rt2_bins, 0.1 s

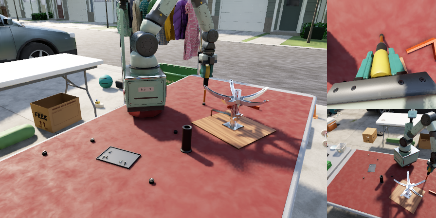R 370 30 186, 0 0 -100, 98 18 0, 34. Camera -134 -1239 548, 18 90 -40, 98 -19 1

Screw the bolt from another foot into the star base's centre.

0 128 129 127 128 128 128 255
